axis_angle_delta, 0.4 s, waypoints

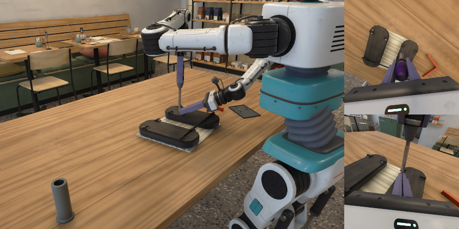R 486 181 59, 64 64 -43, 71 -71 0, 2. L 494 191 210, 1 0 -100, 83 -56 1, 32. Base. Camera -483 880 565, 76 -51 -40, -55 -83 0

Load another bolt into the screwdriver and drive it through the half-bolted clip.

right position: 0.1 -0.1 -0.5; rotation: -0.50 0.81 -0.31 1.2; gripper: 0.0
left position: 0.2 -0.2 -0.1; rotation: 0.08 0.04 1.00 6.4; gripper: 0.0
base: 0.0 0.0 0.0
